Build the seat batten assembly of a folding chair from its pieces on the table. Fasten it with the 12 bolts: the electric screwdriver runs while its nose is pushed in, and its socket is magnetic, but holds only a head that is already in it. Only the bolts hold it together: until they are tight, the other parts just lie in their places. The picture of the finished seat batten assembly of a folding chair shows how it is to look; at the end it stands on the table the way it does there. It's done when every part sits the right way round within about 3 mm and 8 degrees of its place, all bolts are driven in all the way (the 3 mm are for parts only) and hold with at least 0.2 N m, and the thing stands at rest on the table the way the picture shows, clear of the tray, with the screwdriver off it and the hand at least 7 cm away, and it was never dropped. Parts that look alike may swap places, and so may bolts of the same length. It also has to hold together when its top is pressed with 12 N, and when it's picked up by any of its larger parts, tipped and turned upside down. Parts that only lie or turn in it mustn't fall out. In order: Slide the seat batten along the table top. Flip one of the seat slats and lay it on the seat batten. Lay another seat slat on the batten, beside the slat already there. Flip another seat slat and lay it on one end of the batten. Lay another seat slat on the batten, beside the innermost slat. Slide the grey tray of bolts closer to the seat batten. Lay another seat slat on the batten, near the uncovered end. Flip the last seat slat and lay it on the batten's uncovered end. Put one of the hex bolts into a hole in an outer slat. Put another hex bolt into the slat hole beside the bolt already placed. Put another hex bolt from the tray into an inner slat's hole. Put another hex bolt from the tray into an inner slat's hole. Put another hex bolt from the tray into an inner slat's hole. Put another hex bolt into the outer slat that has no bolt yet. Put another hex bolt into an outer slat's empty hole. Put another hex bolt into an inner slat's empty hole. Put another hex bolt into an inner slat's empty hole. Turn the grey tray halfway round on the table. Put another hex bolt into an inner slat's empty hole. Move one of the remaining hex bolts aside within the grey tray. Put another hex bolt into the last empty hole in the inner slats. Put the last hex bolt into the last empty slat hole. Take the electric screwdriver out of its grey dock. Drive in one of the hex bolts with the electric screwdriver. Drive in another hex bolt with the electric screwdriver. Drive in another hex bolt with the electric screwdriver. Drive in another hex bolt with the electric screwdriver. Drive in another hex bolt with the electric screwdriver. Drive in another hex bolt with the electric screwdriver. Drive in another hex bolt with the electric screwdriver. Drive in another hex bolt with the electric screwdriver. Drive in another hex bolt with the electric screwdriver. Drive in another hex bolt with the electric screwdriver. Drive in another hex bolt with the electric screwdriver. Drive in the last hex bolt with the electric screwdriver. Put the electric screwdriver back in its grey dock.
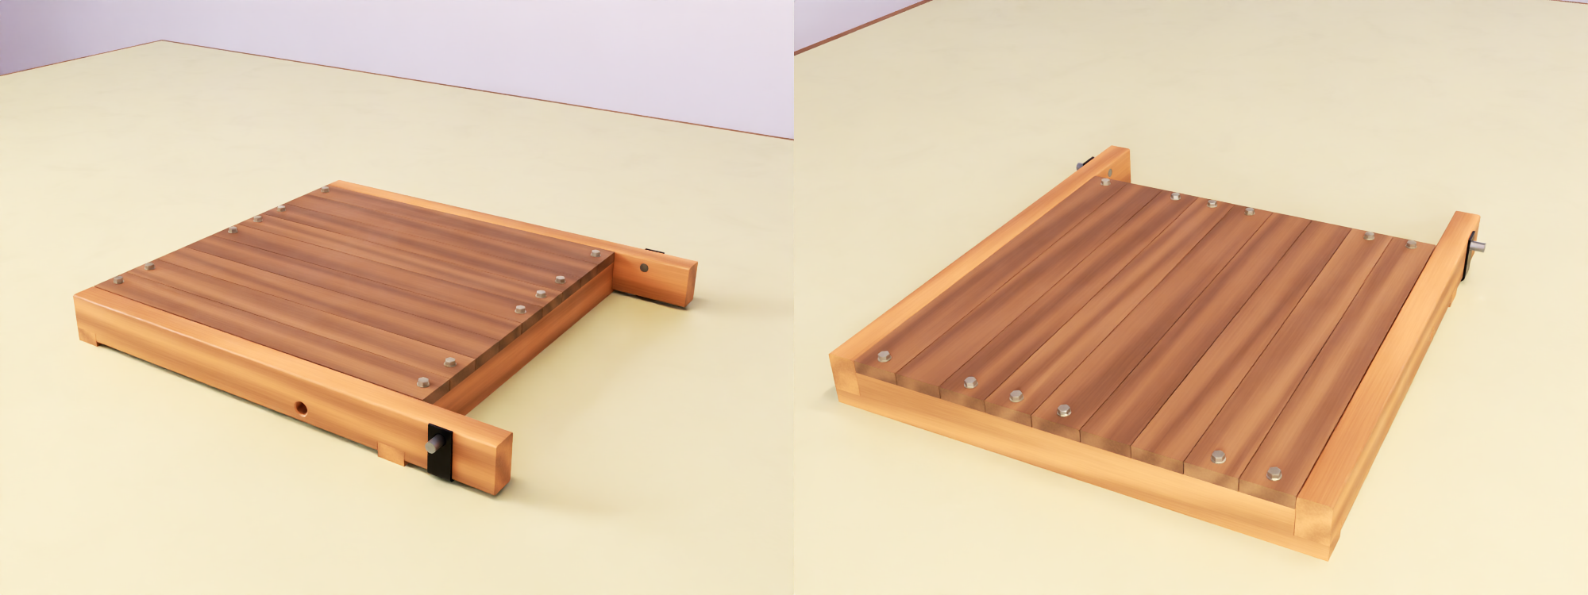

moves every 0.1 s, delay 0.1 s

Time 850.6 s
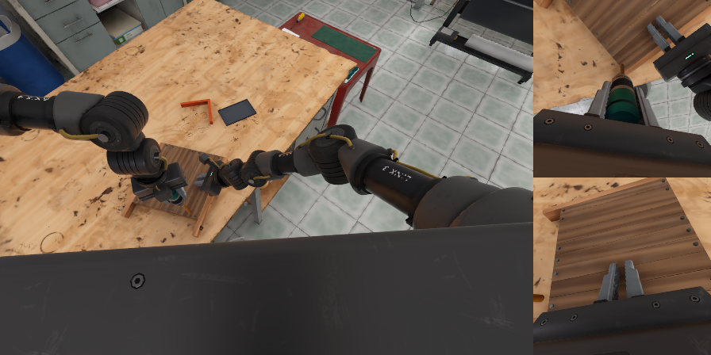C565 R437688336426564521527501596027e538605313 L434651307500600499593500536035e377562309

R526479498495507497500 L469482527500509500500e478460487
R536478499494510496500e538485520 L463480532500511500500
R544480498493512495500 L460480534500512500500e476475479
R549484498492513495500e544489515 L459482532501512500500
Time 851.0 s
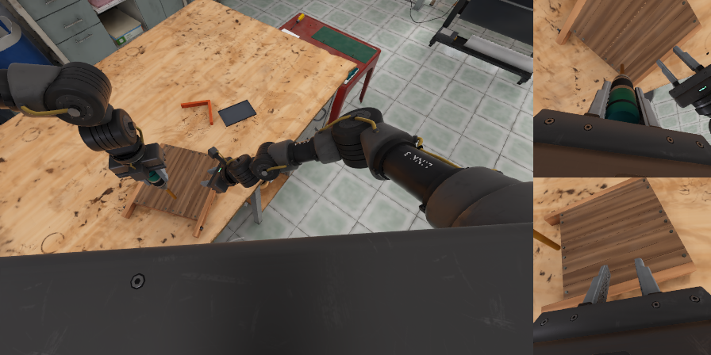C565 R448681335432569524538506592040e548600319 L421644318500600498597500524035e370550304

R551484500491514495500 L459481533501512500500e484482483
R555488500490515494500e544491509 L458483531500513500500
R554484502491515495500 L460479534501513500500e493483490
R556488499491515494500 L460482532500512501500
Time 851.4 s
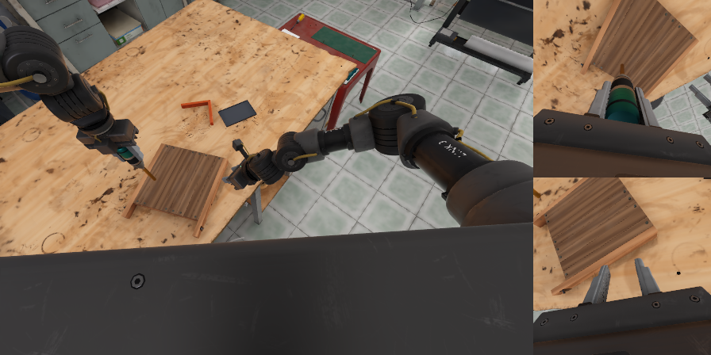C565 R470674335442577527557513581040e567594323 L404637332501600498600499506035e362544297

R554483498491515495500 L463479533501512501500
R555484495491515494500e534479503 L463482532501512501500
R556484496491515494500 L460483533501512501500
R554485497491515494500 L459485532500512501500
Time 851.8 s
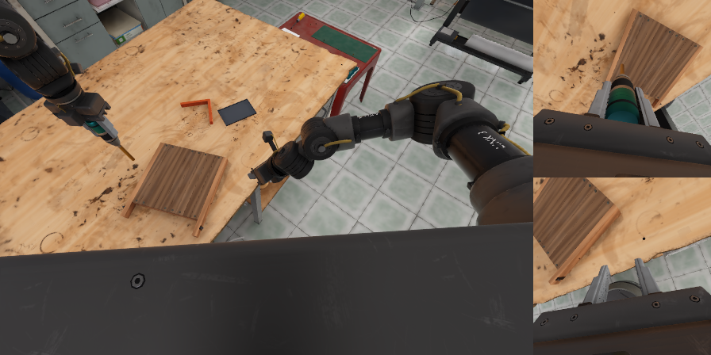C565 R496666333456585529575518563040e587586325 L386628347501600499599499487035e363537296

R553486498490515494500 L462486530500511500500
R552485498490515494500 L469488525501509500500
R553483497490515494500e525471501 L479491518501507501500
R556482496491516494500 L487493512500505501500
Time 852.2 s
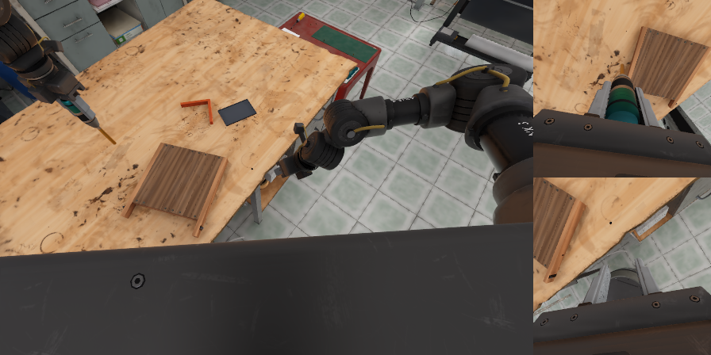C565 R518659332469592525588519543040e599576324 L372623358501600499596499473035e367535300

R555483497491515494500 L495495506
R555484497490515494500
R556484497490515494500e529471490
R556484497490515493500
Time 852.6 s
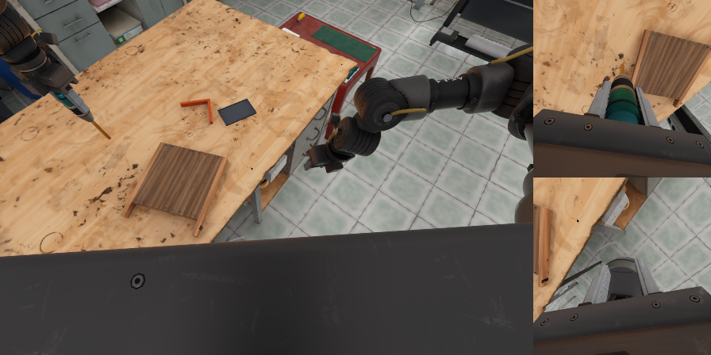C565 R540652331480596518597516521040e611564321 L371622359500600499596499471035e369535302

R555483498490516493500
R554482498491516494500
R555482496491515494500
R553483493491514495500
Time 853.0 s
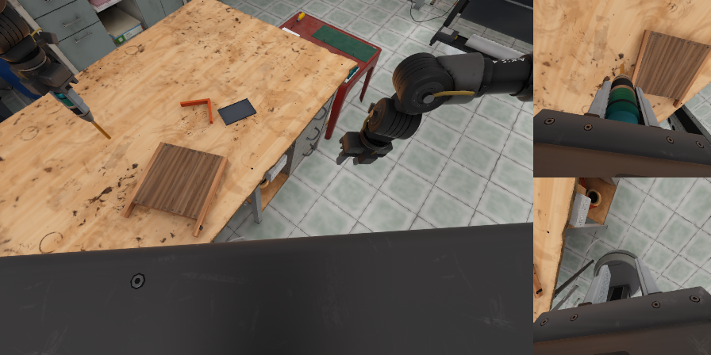C565 R563644330492599509600508498040e624554313 L371622359500600498596499471035e369534302

R547485495491513495500e522482481
R539488497493511496500e515480486
R527492499495508497500
R516495499497505498500e504489496
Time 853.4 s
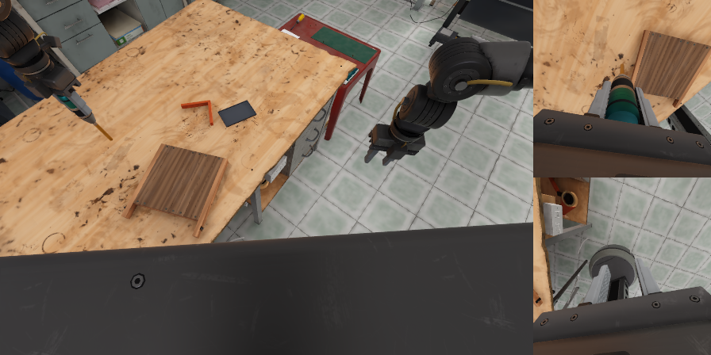C565 R579642328497600500598502482040e632550306 L371624360500600499596499471035e369536302

R507497499 Le499502498
R502499500500501499500e499497501
hold
hold
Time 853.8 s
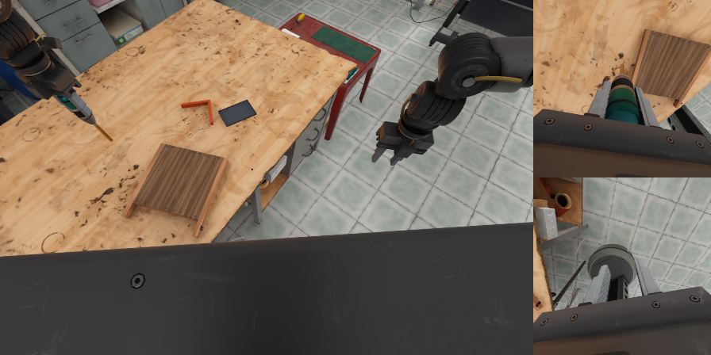C565 R581641328499600499598501479040e632548306 L371624359500600499596499471035e369536302

hold
hold
R499499501500499500500 L498499498 B500500506
R494499504500498500500 L492499492501499500500 B500500517
R486499509500497500500 L483499483501496500500 B500500531
